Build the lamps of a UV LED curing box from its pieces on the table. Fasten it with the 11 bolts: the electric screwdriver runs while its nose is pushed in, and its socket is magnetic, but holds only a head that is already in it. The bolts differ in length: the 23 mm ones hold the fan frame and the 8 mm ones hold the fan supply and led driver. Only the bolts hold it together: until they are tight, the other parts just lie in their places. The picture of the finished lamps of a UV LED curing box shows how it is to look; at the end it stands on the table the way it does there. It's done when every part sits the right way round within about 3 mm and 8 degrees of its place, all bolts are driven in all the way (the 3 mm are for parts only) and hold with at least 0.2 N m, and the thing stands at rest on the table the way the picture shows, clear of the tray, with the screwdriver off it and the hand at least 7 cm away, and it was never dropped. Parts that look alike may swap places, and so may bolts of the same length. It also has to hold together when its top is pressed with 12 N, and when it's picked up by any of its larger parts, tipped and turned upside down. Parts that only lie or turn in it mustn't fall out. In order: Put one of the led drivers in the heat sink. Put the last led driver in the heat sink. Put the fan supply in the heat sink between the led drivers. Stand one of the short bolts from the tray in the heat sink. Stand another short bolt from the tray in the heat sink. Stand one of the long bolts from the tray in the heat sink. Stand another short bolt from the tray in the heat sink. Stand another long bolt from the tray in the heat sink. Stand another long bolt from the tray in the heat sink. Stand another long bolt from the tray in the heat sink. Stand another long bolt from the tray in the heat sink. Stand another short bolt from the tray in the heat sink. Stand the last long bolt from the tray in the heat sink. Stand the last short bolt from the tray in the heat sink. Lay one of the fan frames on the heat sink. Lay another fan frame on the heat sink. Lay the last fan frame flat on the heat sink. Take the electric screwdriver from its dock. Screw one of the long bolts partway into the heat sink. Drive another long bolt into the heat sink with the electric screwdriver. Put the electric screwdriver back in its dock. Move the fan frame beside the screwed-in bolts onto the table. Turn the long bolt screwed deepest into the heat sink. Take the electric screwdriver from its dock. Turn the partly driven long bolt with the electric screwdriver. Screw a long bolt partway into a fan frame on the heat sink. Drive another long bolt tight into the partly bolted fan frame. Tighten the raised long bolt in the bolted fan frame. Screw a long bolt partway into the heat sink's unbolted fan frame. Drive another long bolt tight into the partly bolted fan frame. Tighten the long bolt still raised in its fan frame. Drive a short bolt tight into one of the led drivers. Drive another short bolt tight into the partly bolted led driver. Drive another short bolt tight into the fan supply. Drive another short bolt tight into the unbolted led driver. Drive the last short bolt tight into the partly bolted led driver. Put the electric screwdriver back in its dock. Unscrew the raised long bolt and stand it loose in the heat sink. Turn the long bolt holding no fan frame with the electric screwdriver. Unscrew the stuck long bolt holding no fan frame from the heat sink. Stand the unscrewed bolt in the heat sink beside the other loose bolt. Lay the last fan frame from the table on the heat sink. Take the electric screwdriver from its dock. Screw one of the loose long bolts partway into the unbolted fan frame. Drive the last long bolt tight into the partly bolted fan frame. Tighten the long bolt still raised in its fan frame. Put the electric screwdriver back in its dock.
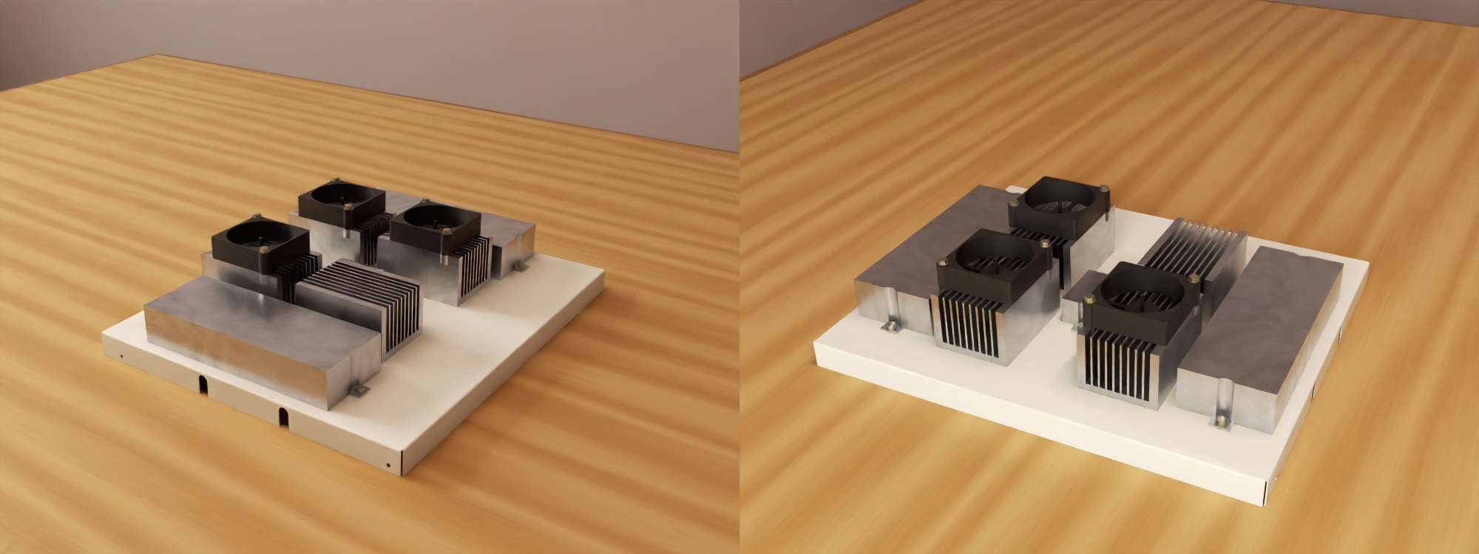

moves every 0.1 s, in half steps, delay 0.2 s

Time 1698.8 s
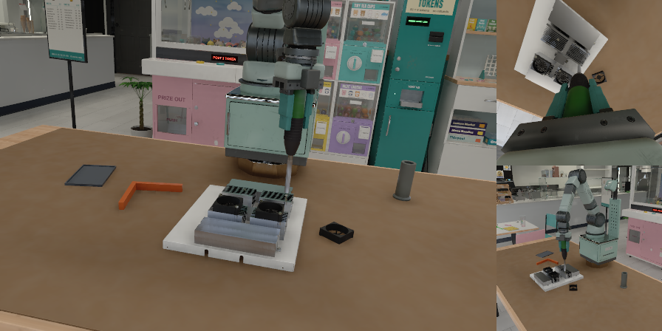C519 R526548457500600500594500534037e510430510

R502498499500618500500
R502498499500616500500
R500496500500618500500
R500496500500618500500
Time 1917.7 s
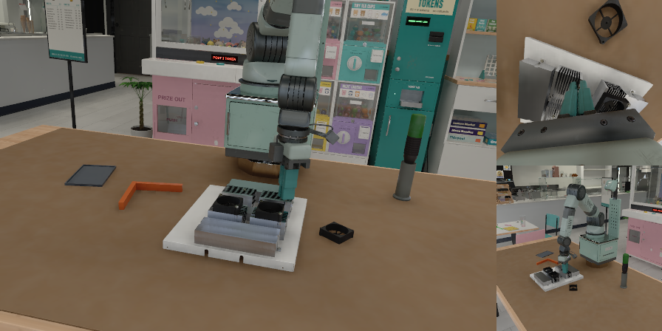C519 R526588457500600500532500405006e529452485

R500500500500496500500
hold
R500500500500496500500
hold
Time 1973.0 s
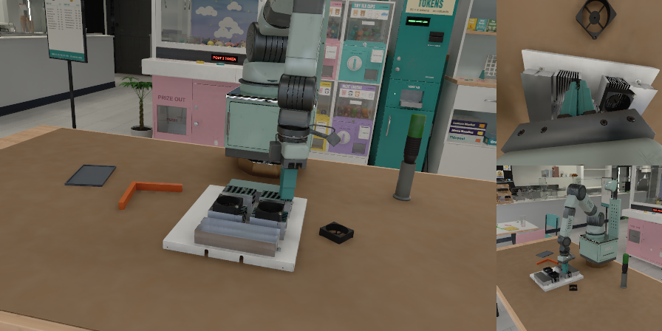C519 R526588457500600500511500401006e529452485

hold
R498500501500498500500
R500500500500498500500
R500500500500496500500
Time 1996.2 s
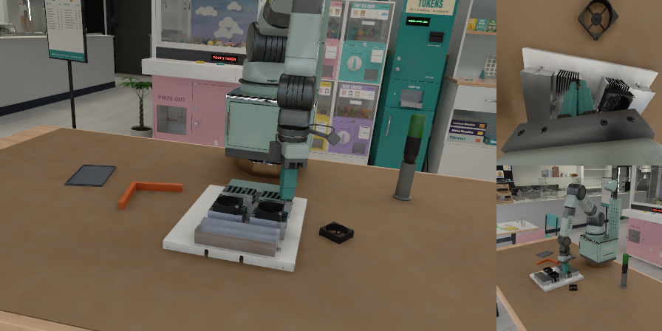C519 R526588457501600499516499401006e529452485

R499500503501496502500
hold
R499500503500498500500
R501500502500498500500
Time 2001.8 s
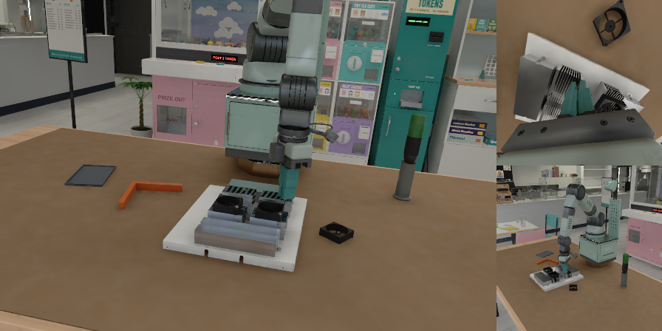C519 R526588457500600500540500408006e528452485

R501500502500498500500
R501500502502496499500
hold
R501500502500498500500
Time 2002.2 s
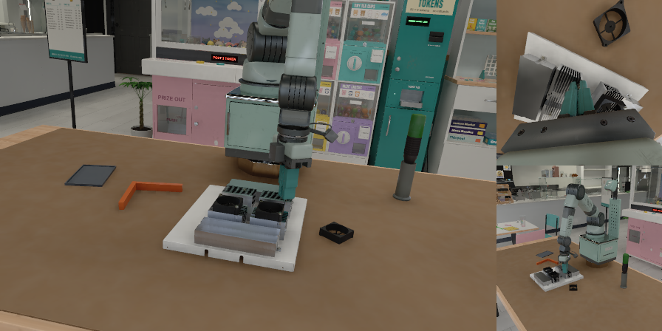C519 R526588457500600499541499409006e527452485

R501500502500498500500
R501500502500496500500
hold
R500500500
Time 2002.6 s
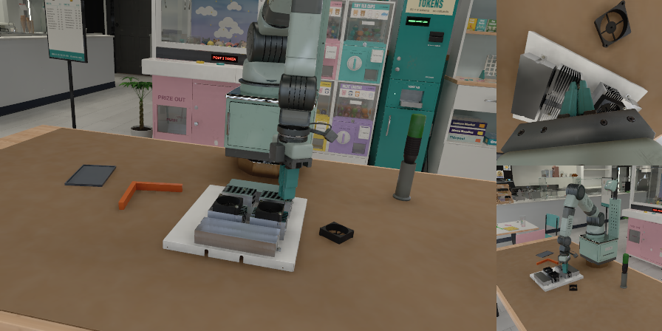C519 R526588457500600499542499409006e527452485

R500500500502498499500
hold
R500500500500498500500
R500500500500498500500
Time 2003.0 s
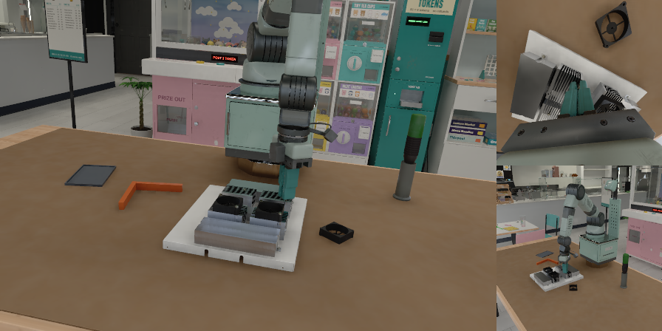C519 R526588457500600500544500410006e527452485

hold
hold
hold
R500500500500500500514
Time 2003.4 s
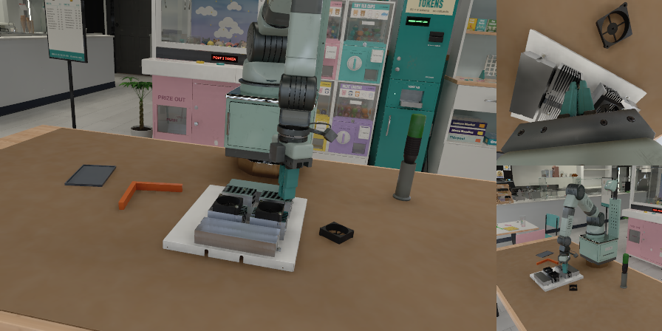C519 R526588457500600500545500411006e527452485

R500500500500500500504
R500500500500504500500
R500500500500516500500
R500500500500526500500
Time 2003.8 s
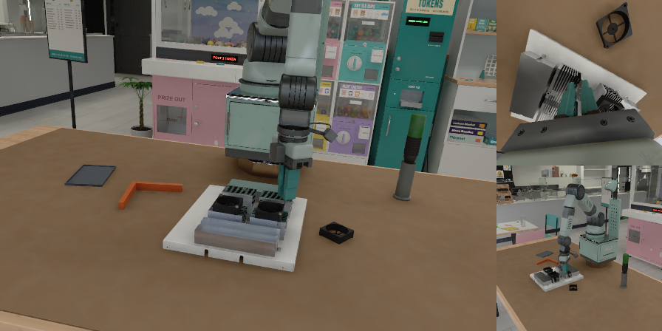C519 R526588457500600500545500411019e527452485

R500500500500532500500
R500500500500532500500
R500500500500532500500
R499500498500528500500
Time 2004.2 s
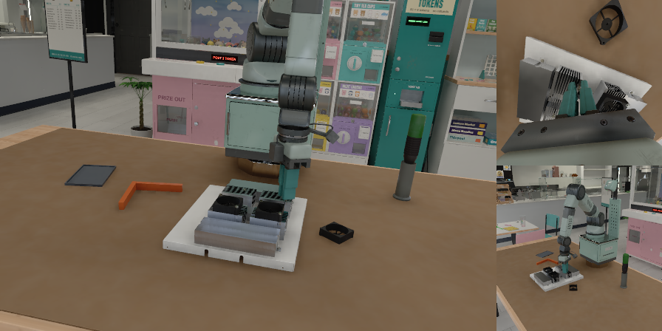C519 R526588457500600500527500404010e529452485

R499500498500516500500
R500500500500506500500
hold
R500500500500500500490
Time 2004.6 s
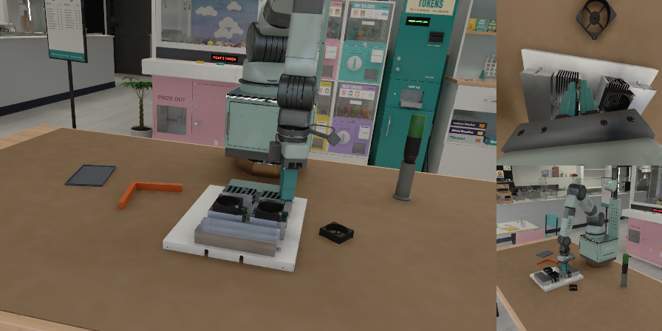C519 R526588456500600500512500401010e530452485

R500500500
hold
hold
hold
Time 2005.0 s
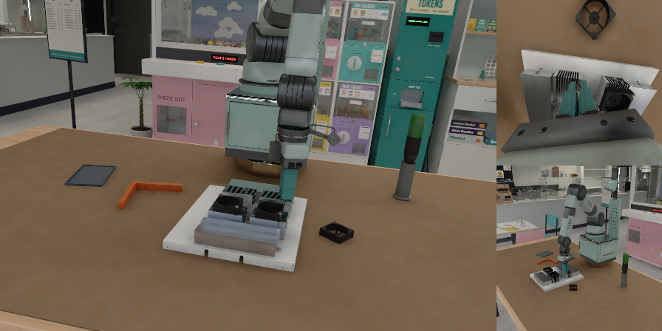C519 R526588457500600500511500401006e530452485

hold
hold
hold
hold
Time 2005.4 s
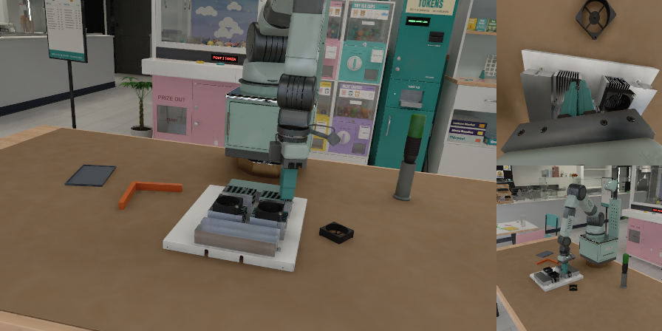C519 R526588457500600500511500401006e530452485

hold
hold
hold
hold
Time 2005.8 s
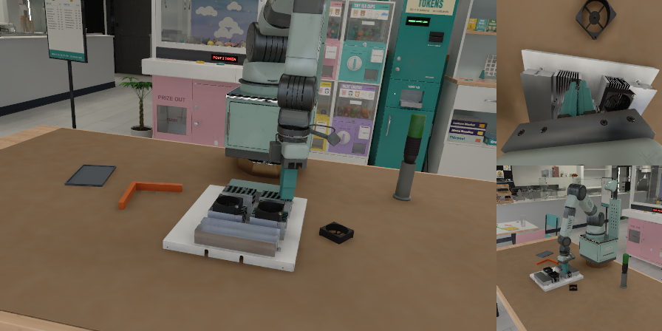C519 R526588457500600500512500401006e530452485

hold
hold
hold
R502500499500498500500
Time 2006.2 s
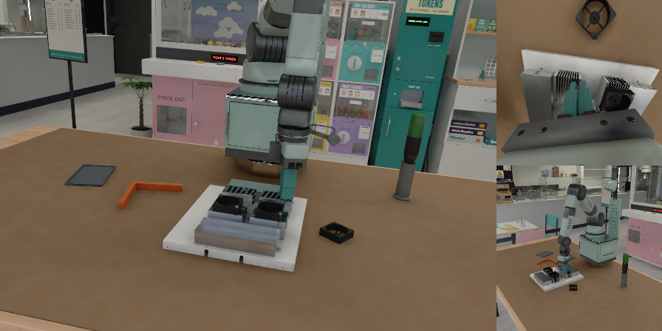C519 R526588457500600500512500401006e530452485

hold
R502500499500496500500
hold
hold
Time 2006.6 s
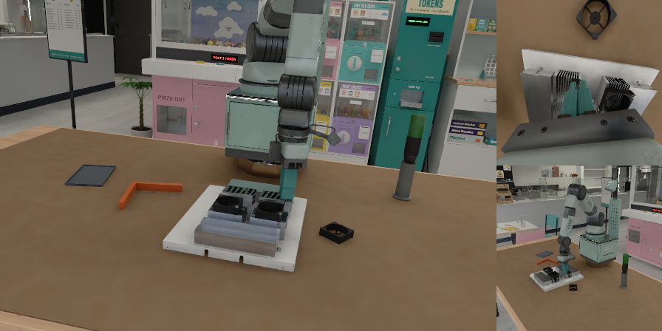C519 R526588457500600500513500401006e530452485

R502500499500498500500
R502500499500496500500
hold
hold
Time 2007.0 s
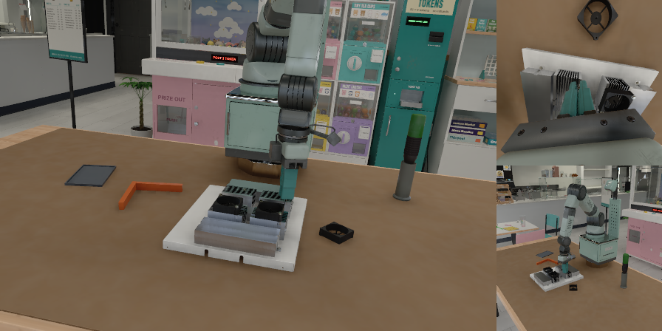C519 R526588457500600500515500401006e530452485

R502500499499498498500
R502500499499496498500
hold
R502500499500498500500
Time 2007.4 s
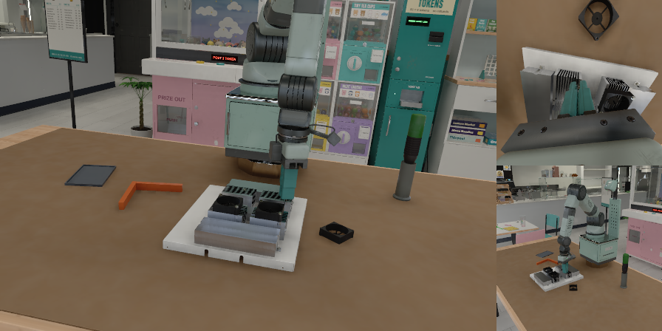C519 R526588457500600500516500401006e529452485

R502500499500498500500
R502500499500496500500
hold
hold
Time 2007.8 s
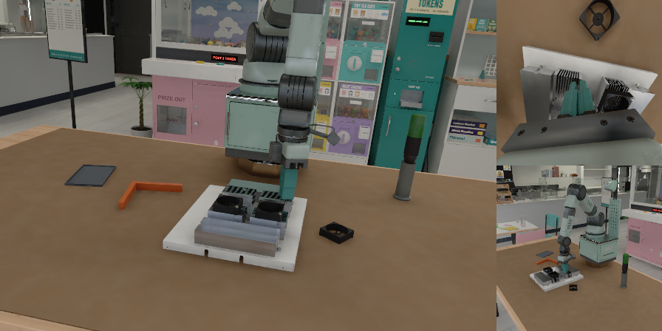C519 R526588457500600500518500402006e530452485

R503500501500498500500
R503498501500496500500
R502500499
hold
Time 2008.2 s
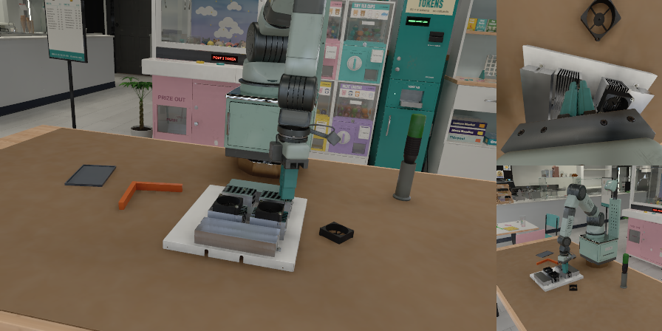C519 R526588457500600500520500402006e530452485

R502500499499498498500
R502500499499496498500
hold
R502500499500498500500
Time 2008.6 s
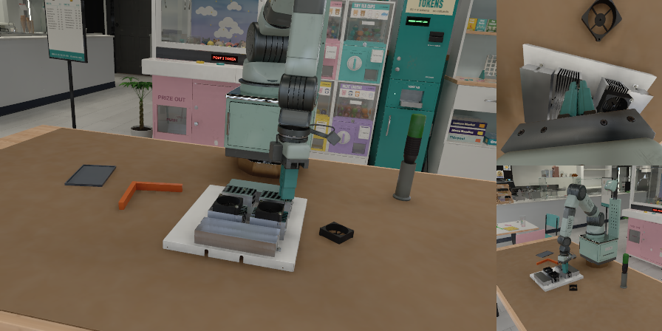C519 R526588457500600500522500402006e529452485

R502500499500498500500
hold
R502500499500498500500
R502500499500496500500
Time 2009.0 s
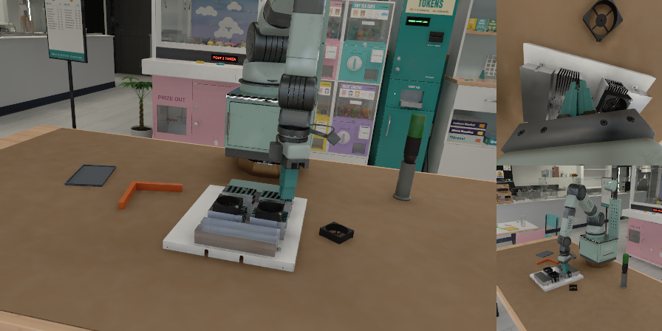C519 R526588457500600500523500403006e529452485

hold
R502500499499498498500
R502500499499498498500
hold
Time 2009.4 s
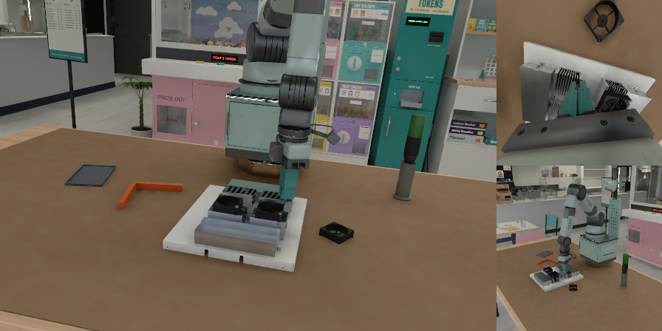C519 R526588457500600500525500403006e529452485

R502500499500496500500
hold
R502500499499496498500
hold
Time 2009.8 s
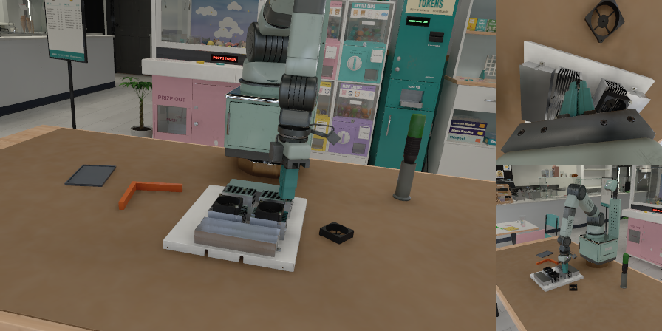C519 R526588457499600500527500404006e529452485

hold
R502500499502498499500
hold
R502500499500498500500
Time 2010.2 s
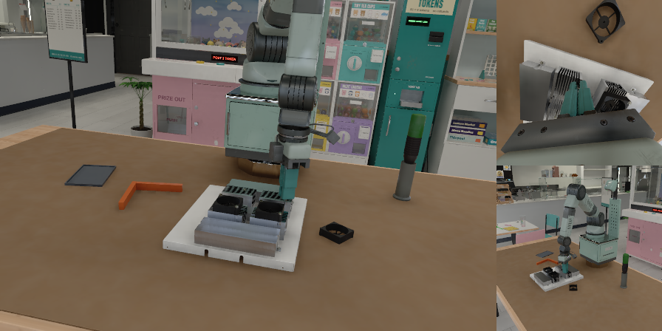C519 R526588457500600500528500404006e529452485

hold
R502500499499496498500
hold
R502500499500498500500
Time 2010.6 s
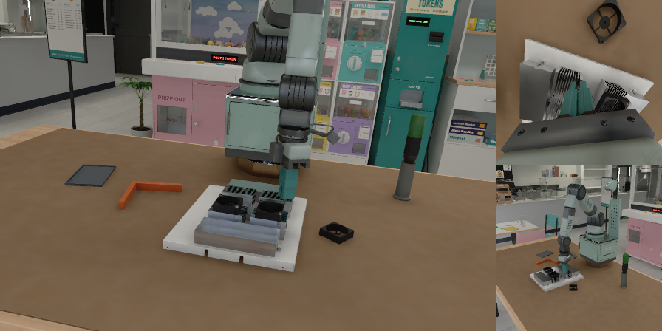C519 R526588457500600500530500405006e528452485

R502500499500498500500
R502500499500496500500
hold
hold
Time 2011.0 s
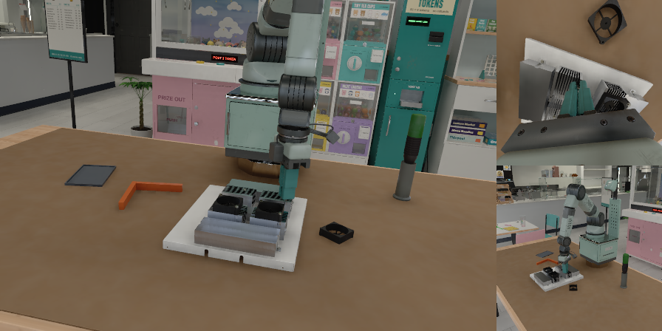C519 R526588457500600500532500405006e528452485

R502500499500498500500
R502500499500496500500
hold
R502500499497498499500
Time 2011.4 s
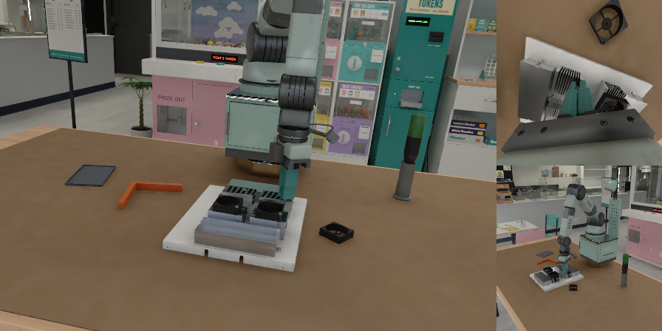C519 R526588457500600501533501406006e528452485

R502500499497498499500
R502500499500496500500
hold
R502500499500498500500
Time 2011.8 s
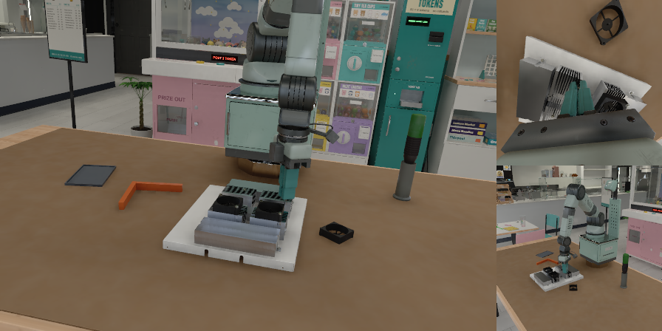C519 R526588457500600500535500406006e528452485

R500500500499498498500
R500500500499496498500
hold
R500500500500498500500
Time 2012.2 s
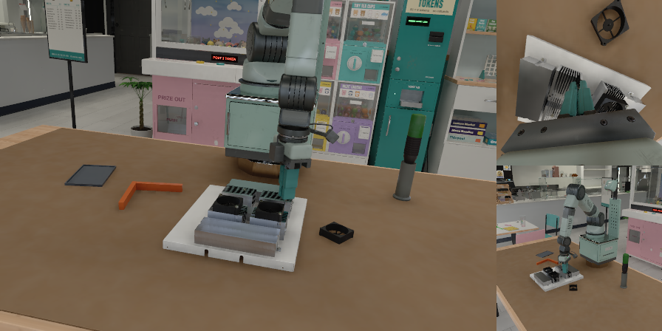C519 R526588457500600500537500407006e528452485

R502500499500498500500
R502500499500496500500
hold
hold
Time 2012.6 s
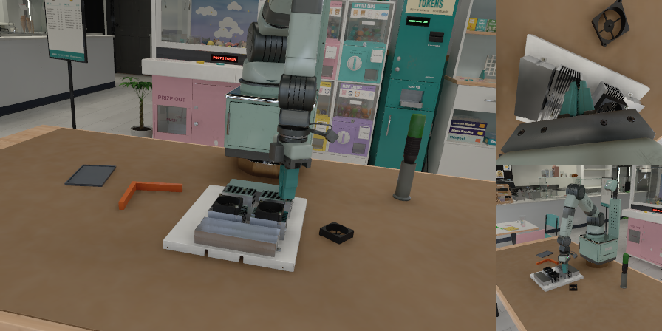C519 R526588457500600500538500408006e528452485

R502500499500498500500
R502500499500496500500
hold
R502500499500496500500
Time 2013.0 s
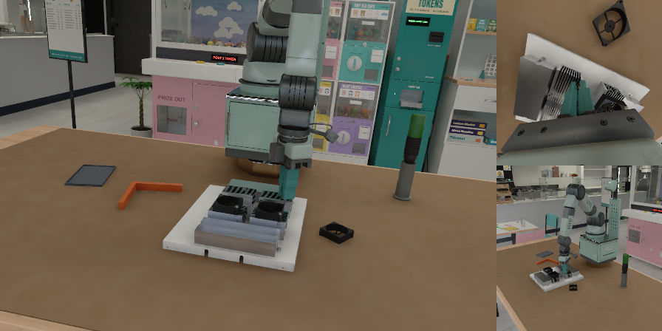C519 R526588457500600500540500408006e528452485

hold
hold
R502500499499498498500
R502500499499496498500
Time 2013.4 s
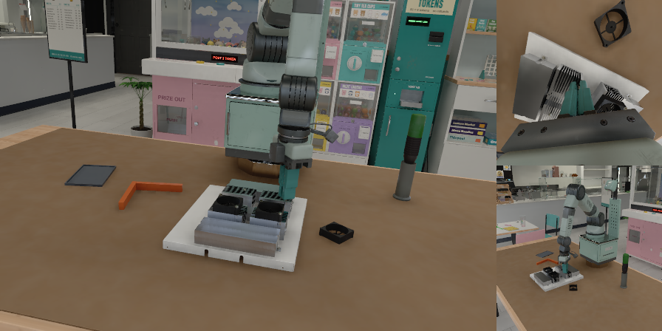C519 R526588457500600500541500409006e528452485

hold
R502498499500498500500
R502498499500498500500
R502500499500496500500
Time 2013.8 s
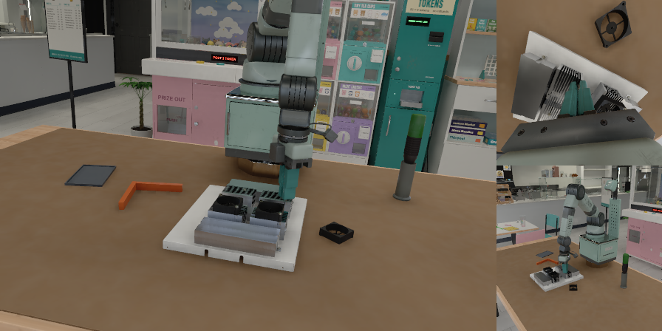C519 R526588457500600500543500410006e527452485

hold
hold
hold
hold
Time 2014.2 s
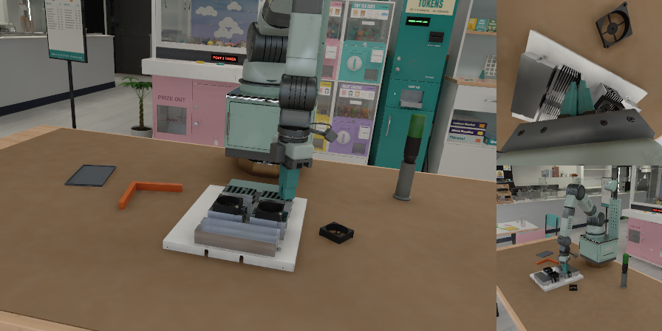C519 R526588457500600500544500410006e528452485

hold
R502500499499498498500
hold
hold
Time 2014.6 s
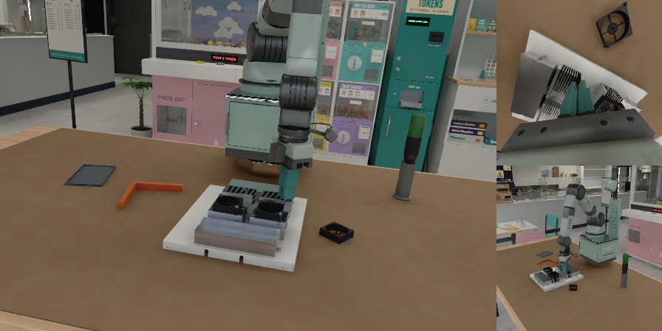C519 R526588457500600500544500410006e527452485

R502500499500500500500
R502500499500500500515
R502500499500500500504
R502500499500504500500
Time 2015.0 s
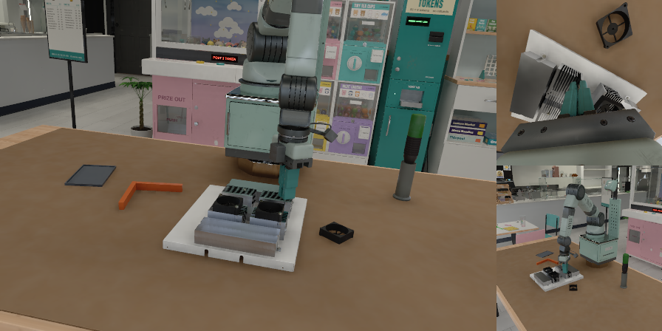C519 R526588457500600500545500411007e527452485

R498500501500516500500
R498500501500528500500
R497500499500534500500
R499500498500532500500
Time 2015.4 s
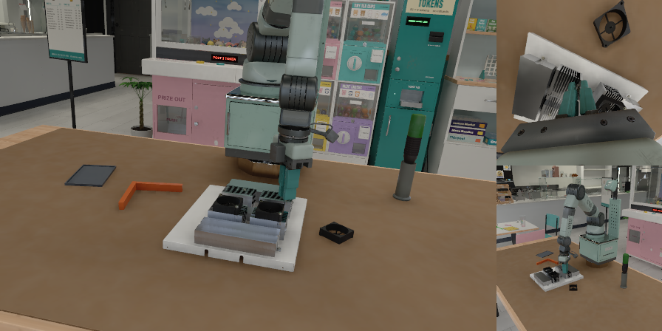C519 R526588457500600500535500406010e528452485

R500500500500532500500e500500500
R500500500500528500500
R498500501500516500500
hold
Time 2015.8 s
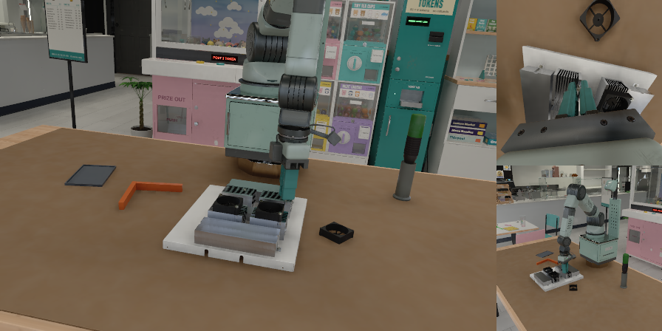C519 R526588456500600500514500401010e529452485

hold
R500500500500500500490
hold
hold
hold
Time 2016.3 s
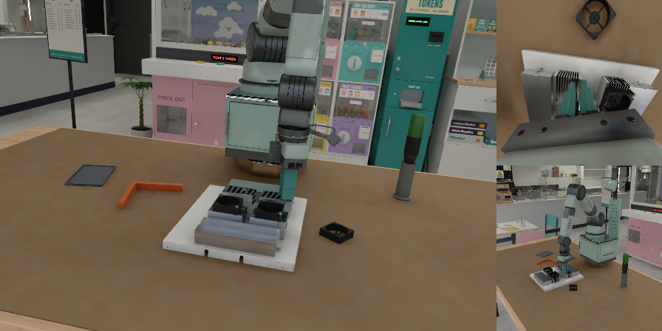C519 R526588457500600500511500401007e529452485

hold
hold
hold
hold
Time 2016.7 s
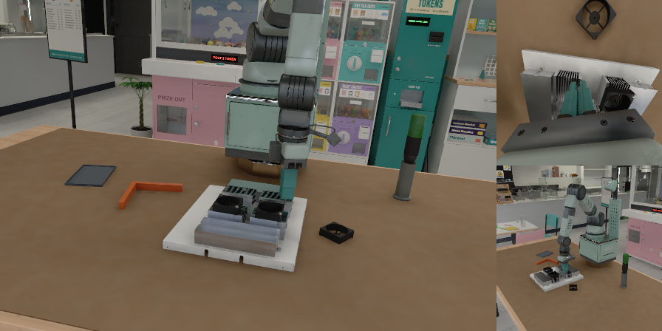C519 R526588457500600500511500401006e529452485

hold
hold
hold
hold
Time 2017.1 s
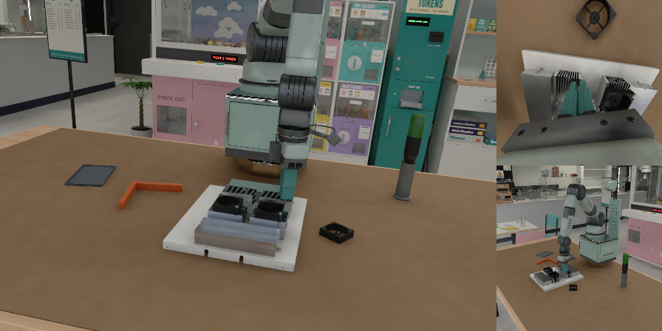C519 R526588457500600500511500401006e529452485

hold
R499500498500498500500
R497500499
R497500499500498500500
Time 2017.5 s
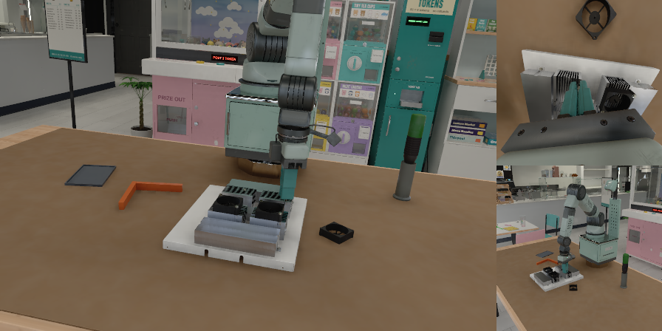C519 R526588457500600500511500401006e529452485

R497500499500498500500
R497500499500496500500
hold
hold
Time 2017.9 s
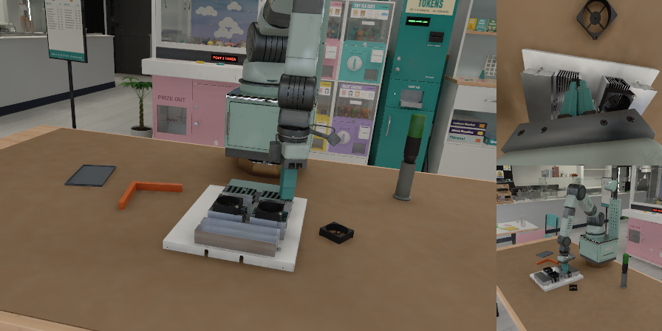C519 R526588457500600500513500401006e529452485

R497500499500498500500
hold
R498500501500498500500
R499500498500496500500
